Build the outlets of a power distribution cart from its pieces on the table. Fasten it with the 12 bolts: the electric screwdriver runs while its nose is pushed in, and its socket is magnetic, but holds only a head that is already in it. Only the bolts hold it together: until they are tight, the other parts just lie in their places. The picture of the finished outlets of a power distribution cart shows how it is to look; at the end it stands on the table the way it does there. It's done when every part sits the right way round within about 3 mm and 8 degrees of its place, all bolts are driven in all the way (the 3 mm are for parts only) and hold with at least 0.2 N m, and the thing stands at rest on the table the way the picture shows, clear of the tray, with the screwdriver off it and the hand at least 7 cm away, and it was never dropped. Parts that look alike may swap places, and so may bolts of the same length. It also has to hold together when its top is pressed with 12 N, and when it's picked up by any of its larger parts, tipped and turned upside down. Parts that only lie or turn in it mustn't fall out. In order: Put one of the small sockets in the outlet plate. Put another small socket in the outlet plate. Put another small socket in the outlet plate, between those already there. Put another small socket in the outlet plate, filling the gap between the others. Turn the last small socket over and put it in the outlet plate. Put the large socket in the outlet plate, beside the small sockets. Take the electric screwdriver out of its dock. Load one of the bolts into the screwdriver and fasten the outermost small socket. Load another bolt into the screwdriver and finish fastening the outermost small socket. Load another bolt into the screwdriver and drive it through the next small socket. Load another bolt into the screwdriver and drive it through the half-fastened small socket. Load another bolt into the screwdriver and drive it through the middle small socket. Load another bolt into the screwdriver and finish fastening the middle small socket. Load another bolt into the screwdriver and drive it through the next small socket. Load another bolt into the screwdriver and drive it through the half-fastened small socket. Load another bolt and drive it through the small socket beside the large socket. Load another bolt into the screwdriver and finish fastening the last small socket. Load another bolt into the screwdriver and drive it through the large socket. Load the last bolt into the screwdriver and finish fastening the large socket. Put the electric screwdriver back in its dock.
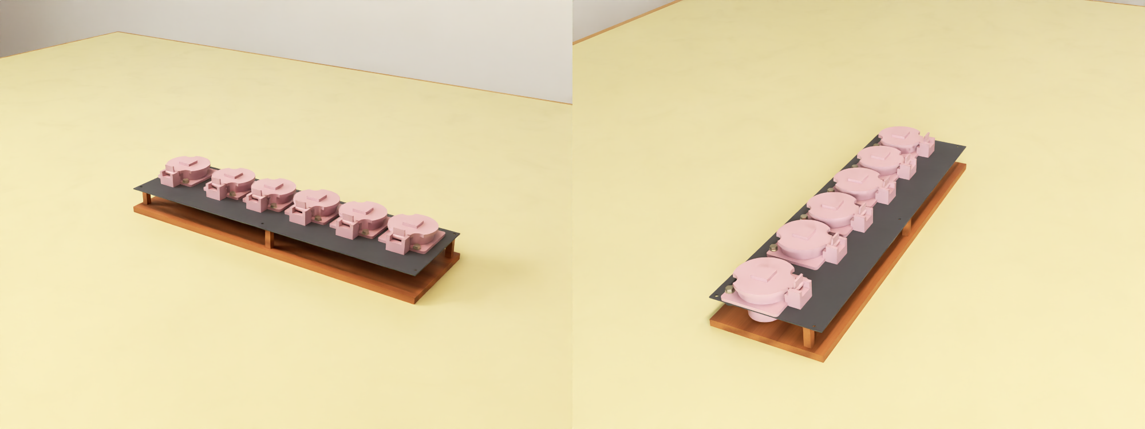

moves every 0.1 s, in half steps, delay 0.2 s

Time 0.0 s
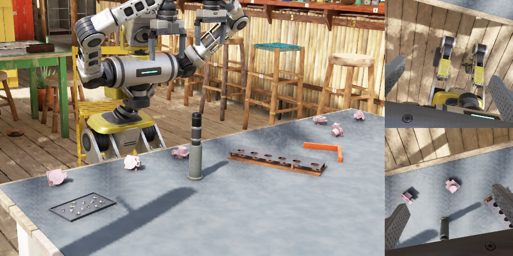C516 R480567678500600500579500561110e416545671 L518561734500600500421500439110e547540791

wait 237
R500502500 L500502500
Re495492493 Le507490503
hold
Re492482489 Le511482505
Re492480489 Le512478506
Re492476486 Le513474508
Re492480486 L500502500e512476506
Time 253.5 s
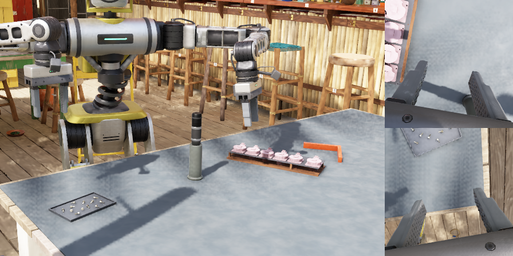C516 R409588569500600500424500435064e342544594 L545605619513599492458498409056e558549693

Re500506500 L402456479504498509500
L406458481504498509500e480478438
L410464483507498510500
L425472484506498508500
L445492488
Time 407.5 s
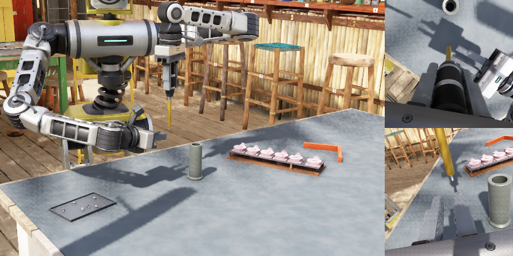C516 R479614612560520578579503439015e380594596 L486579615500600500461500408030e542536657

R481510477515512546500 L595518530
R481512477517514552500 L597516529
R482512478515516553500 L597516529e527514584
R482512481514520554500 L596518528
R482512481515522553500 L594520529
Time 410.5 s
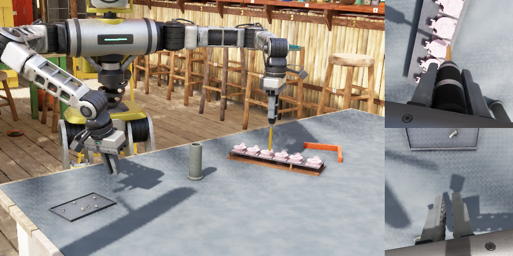C516 R448632577519595524415504552010e377546583 L566605640500600500462500408030e557551712

R481508479491554521500e503494500
R481506479489554520500e498502501
R481506479490554517500 Le500502500
R481510479489554515500e510490500
R483512480488550514500
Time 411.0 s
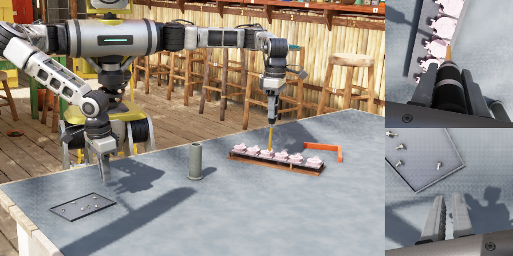C516 R443634571508599510451495587010e379543583 L566606640500600500461500408030e557551712

R484520484491540511500
R491522487495526506500
R495522493497514502500e502518499
R498516497498506501500
Re494514499
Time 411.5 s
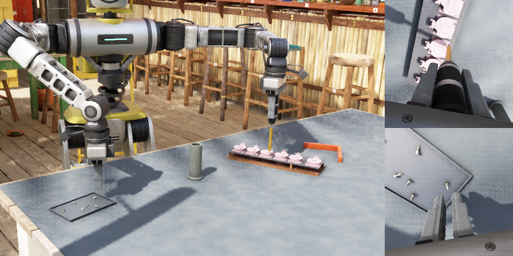C516 R439639567500600501486499599010e382542583 L566605640500600500461500408030e557551712

R500502500
hold
hold
hold
hold
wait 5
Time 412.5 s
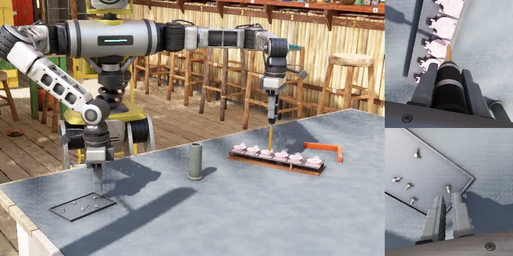C516 R439640567500600500487500599010e381545583 L566605640500600500461500408030e557551712

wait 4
R497504500 L500502500
R494508499 L501504502
R492516499 L501508502
R489524498 L500510503
R490524497 L500508503
R494520499e494518499 L500504500
R498514501 L500504500
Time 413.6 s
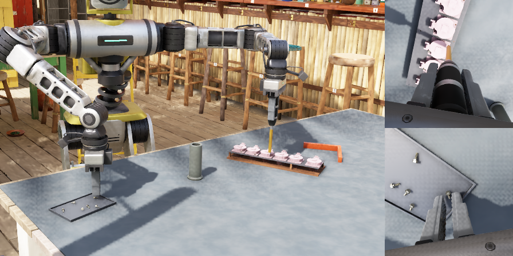C516 R437644566500600500487500599010e381547583 L566607641500600500462500408030e557552712

Re493516500 L499504498
R500502500 L500504500e500500500
R500502500500500500490e497504500 L500500500
R500502500 L500500500
hold
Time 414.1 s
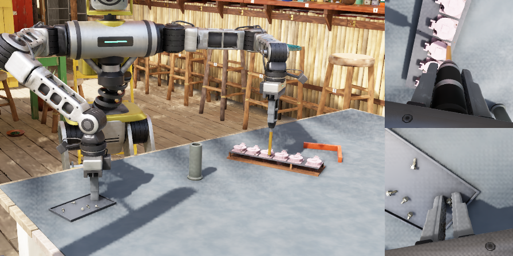C516 R436646566500600500487500599010e380550583 L566609641500600500461500408030e557552712

hold
L500498503
hold
L497500500
R500498500
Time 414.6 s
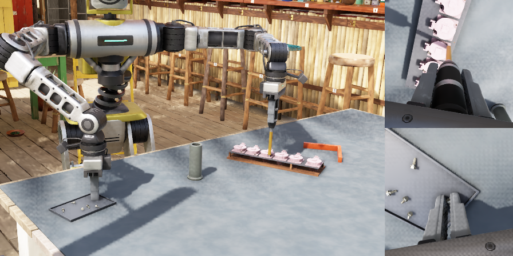C516 R437646566500600500487500599006e379551583 L566609641500600500461500408030e557552712

R500496500 L500500497
R498490494
R495490489 L502500499
R496496488 L500500500
R497506490 L498502501
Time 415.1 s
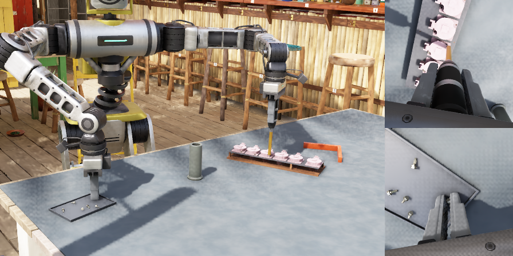C516 R436646566500600500487500599006e379550583 L566609641500600500462500408030e557552712

R499510496
R499508498 L498500501
hold
R500502500500500500514
R500502500500500500506
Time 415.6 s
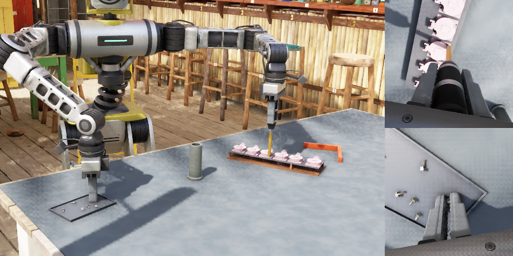C516 R436646564500600500487500599006e379551583 L566610641500600500461500408030e557552712

hold
hold
hold
hold
hold
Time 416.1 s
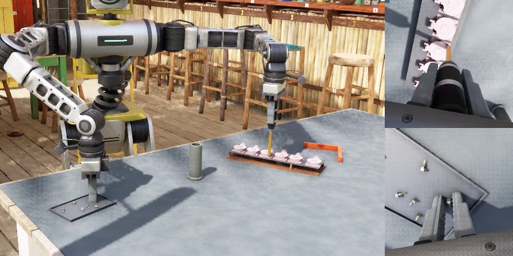C516 R436647564500600500487500599012e379551583 L566610641500600500461500408030e557552712

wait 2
R500496500
R500490500500500500497
R506480501
R513472501
R516474501
R512484504
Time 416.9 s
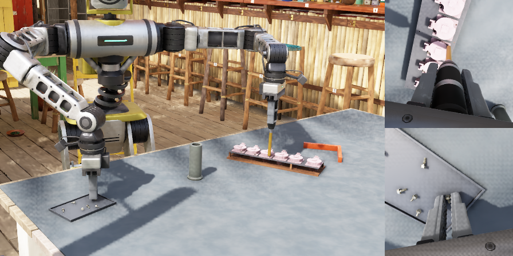C516 R436644564500600500487500599008e379550583 L566610641500600500462500408030e557552712

R505492504
hold
hold
hold
hold
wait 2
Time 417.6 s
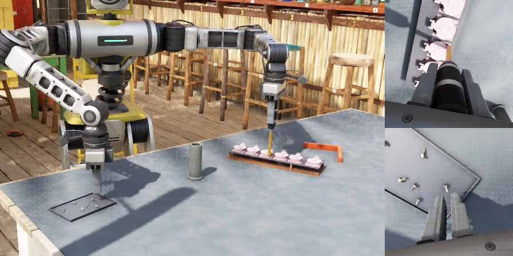C516 R438640564500600500487500599008e380548583 L566610641500600500461500408030e557552712

hold
R500504500 L500500500
R499510498500498500500 L503500500
R500518500 L501500502
R500524500500496500500
R500522500 L497500500
R502518499
R502512499
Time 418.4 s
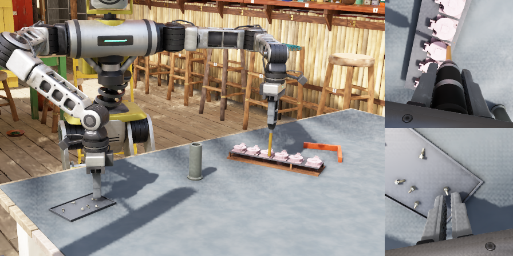C516 R438644564500600500485500599008e381550583 L566610641500600500461500408030e557552712

R500506500 L500500497
hold
R500502500500500500492 L500502500
L500506500
L501510502
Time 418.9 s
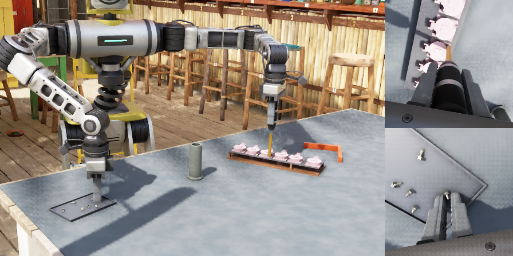C516 R439647564500600500485500599008e381552583 L566610640500600500462500408030e557552712

L501512502
L501512502
L500512500
hold
hold
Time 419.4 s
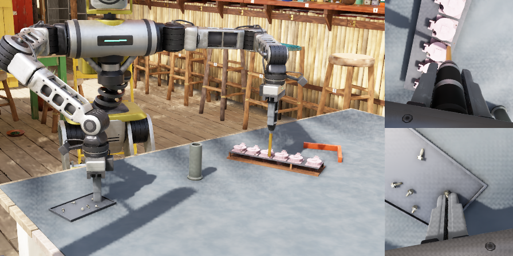C516 R439647564500600500485500599002e381552583 L566611641500600500462500408030e557552712

hold
hold
L501510502
hold
hold
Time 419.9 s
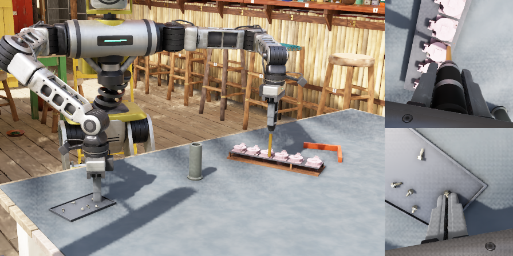C516 R439647564500600500485500599002e381552583 L566611640500600500462500408030e557552712

L500510500
hold
hold
hold
hold
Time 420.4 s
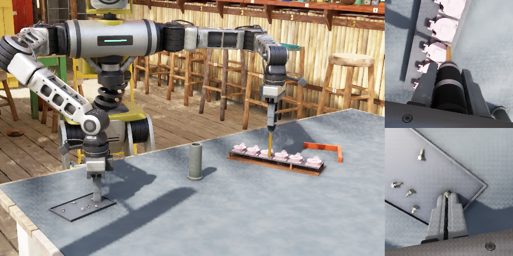C516 R439647564500600500485500599002e381552583 L566612640500600500462500408030e557552712

hold
hold
hold
hold
hold
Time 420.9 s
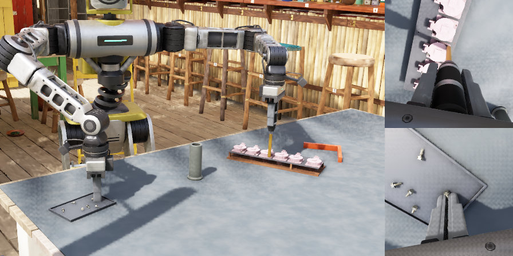C516 R439647564500600500485500599002e381552583 L566612640501600500462500408030e557552712

hold
L500510500
hold
hold
hold
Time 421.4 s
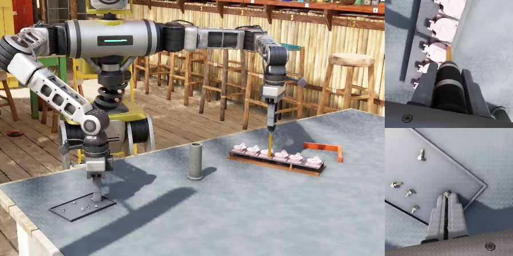C516 R439647564500600500485500599002e381552583 L566612640500600500462500408030e557552712

hold
L501510502
hold
hold
hold
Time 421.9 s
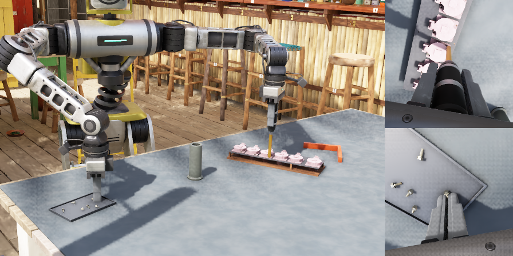C516 R439647564500600500485500599002e381552583 L566612640500600500462500407030e557553712

L498508501
hold
hold
hold
L500506500
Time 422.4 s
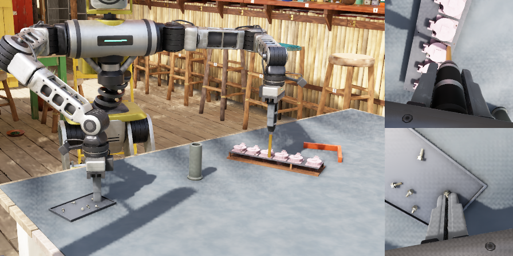C516 R439647564500600500485500599002e381552583 L566612641501600500462500408030e557553712

L500504500
L500502500
L500502500
hold
hold
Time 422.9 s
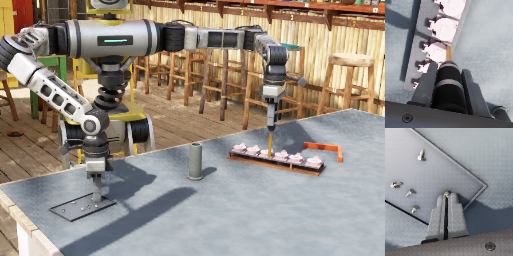C516 R439647564500600500485500599002e381552583 L566611640500600500462500408030e557552712

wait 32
R500498500 L499504498502500499500
R500490500 L497504495507500495500e502494486
R500478500 L491504487513500491500
R501470502499496498500 L484506482520502486500
R505470507502488496500 L481508477526502481500
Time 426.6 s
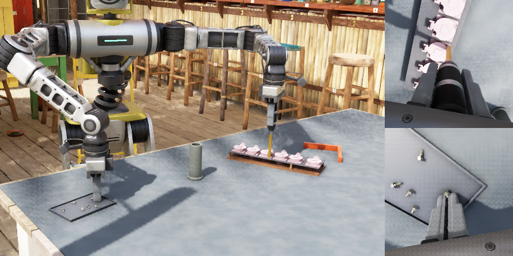C516 R438646564500600500485500599002e381551583 L566611640502600502462502408030e557552710

R509472509505480494500 L480510475528500480500e500500421
R511480512506472491500e484498502 L480510475528500480500
R513488515505468489500 L481510477526500481500e493502424
R514492517505466487500 L484502482520500486500
R515490514504466485500 L490490490510498493500
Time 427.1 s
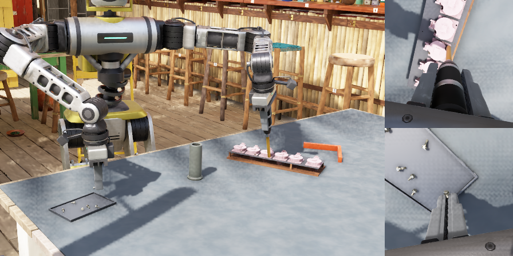C516 R440638566505600503471499596002e378547583 L561612634519595524464530412030e557553692

R513496518504466485500 L494470499498498501500
R513494518502466486500 L494454502490500507500
R514492517502466486500 L478448501487500509500
R514492517501466484500 L455448495485500510500
R513494515500466483500 L428454485487500509500
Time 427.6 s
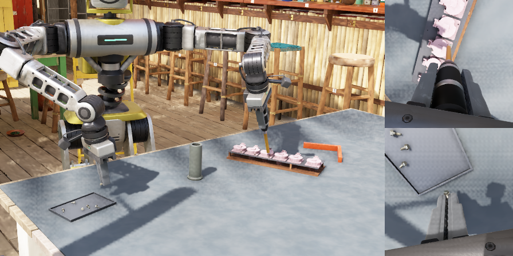C516 R444636571515598509442501581002e374549583 L558608631523593530466536413030e557551686

R514494517500466483500 L411460478490500510500
R514492517500468483500 L404462472491500509500
R513494518498468484500 L403462471491500509500e491484460
R514492517497468482500 L398462474490500507500e487470458
R514492517497468482500 L397464475490500507500e485464454
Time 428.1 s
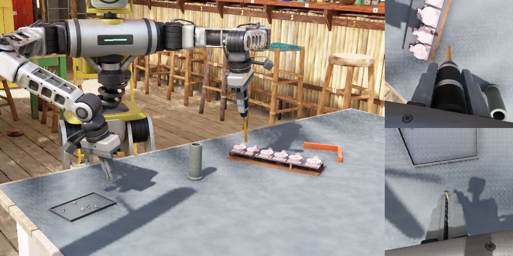C516 R448634575526595516420512559002e370552584 L539596627515597519463523410030e556548684

R514492517496468481500 L397464475491500509500
R516492518496468481500 L398466474490500510500
R513494518496468481500 L400466473490500507500
R512490516493468480500 L401464472490500507500e468474442
R512492516492470479500 L403466473491500509500
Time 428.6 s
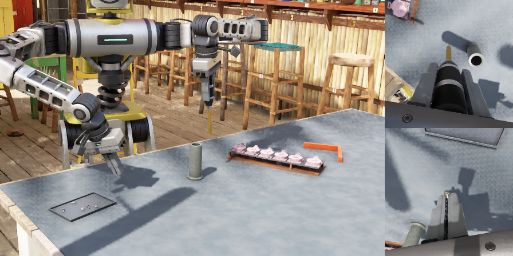C516 R452632580536591523409528532002e367556584 L511586621508599510462512408030e552541671

R513492515492470479500 L408470477491500509500
R513492515492470479500 L422478480492500506500
R514492517492472479500 L441486486493500505500
R513492518492472479500 L465496493495500503500
R513492518491472477500 L486502498
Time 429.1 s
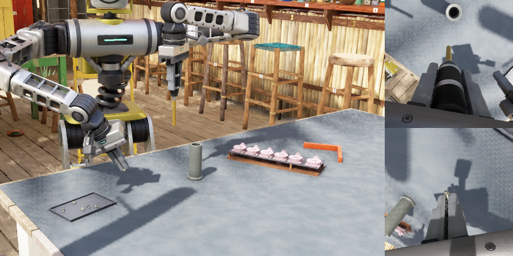C516 R455630584545584528412547503002e364560585 L486578614502600502461502408030e542535656

R514492517491472477500 L497502500
R514492517489472478500
R513490515488474476500
R513490515487474475500
R512492516487474475500
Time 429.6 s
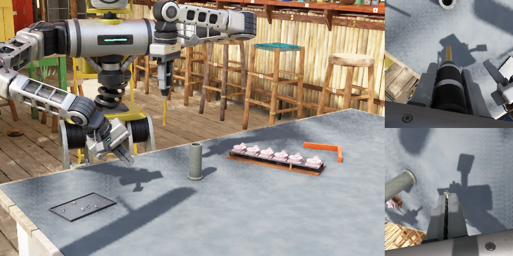C516 R459628589554577534426563476002e362565587 L481578613500600500461500408030e540535654

R512490516487476475500
R512490516487476475500
R513490518487476475500
R514492517487478475500
R513490515486478473500
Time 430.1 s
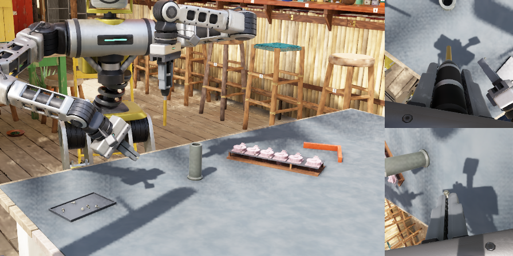C516 R462625593562568539451573452002e360570588 L482578613500600500461500408030e540535654

R512490516483478473500
R512492516483480473500
R512492516484480474500
R512490516483480473500
R512490516483482473500
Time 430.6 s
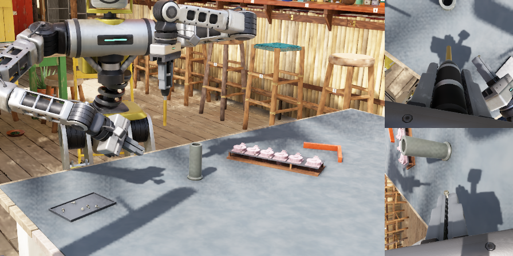C516 R466623597569558543481573434002e360576591 L482578613500600500461500408030e540535654

R512492516483482473500
R513490515482482471500
R513490515482484471500
R513490515482486471500
R514490517482486471500
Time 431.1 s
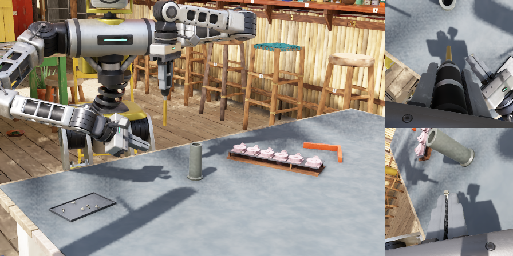C516 R469620601574547548511562422002e360583594 L482578613500600500461500408030e540535654

R513490515480486472500
R510490515479486471500
R512490516479488471500
R512490516481490469500
R512490516481490469500
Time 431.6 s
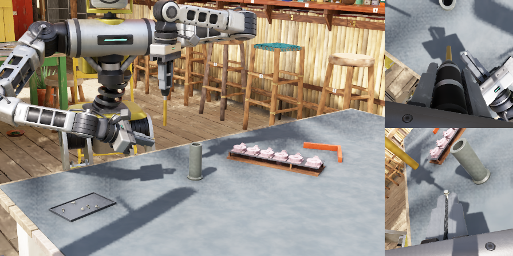C516 R473617606579535550536540416002e361589597 L482578613500600500461500408030e540535654

R513492515480490472500
R514492517480492472500
R514494517483494476500
R519496516487496482500
R520498515492496489500
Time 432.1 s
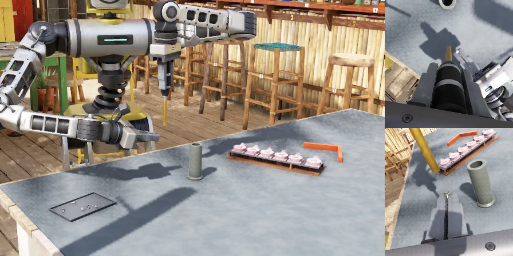C516 R476615610582523552551511415002e362597602 L482578613500600500461500408030e540535654

R515502511495498493500
R510502507
R505502504
hold
hold
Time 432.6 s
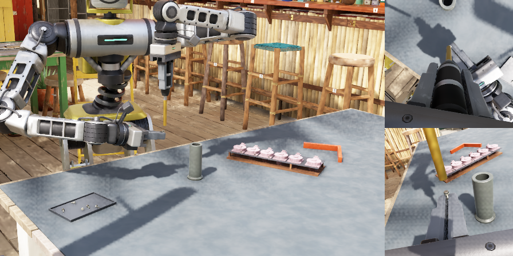C516 R481615613583519553554500416002e366600604 L482578613500600500461500408030e540535654

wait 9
L500502500
L499506498
L497512500
L496514501
L496512501
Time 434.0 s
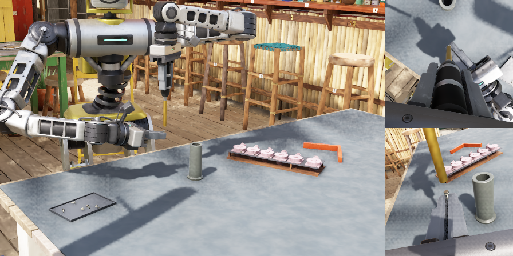C516 R481615613583519553554500416002e366600604 L482579613500600500461500408030e540536654

L497510500500502500500
L500508500500506500500
L500504500500518500500
L501502502500546500500
R500496500 L500500500500574500500e501504502
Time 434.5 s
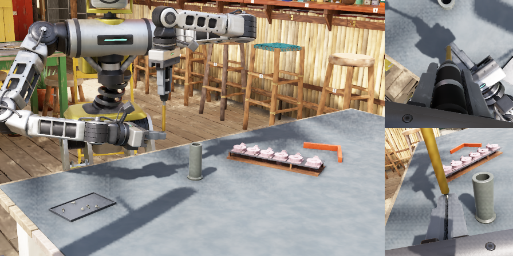C516 R481615613583519553554500416002e366600604 L481582613500600500459500409030e540537653

Re498496494 L500500500500590500500
L500502500500594500500
L500502500500596500500
L500504500500592500500
L499502498500578500500
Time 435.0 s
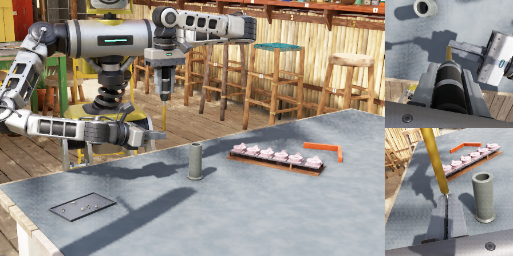C516 R481615613583519553554500416002e366599603 L481582613500600500412500453030e540539653

L499502498500548500500
L500502500500488500500
L500504500500434500500
L500504500500410500500e501488504
L500502500500404500500
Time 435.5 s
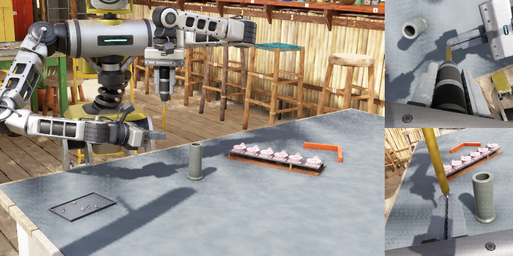C516 R481615613583519553554500416002e366599603 L481582613500600500400500500030e540541652

L501502502500400500500
L501502502500404500500
L501504502500418500500
L500504500500438500500
L500504500500466500500
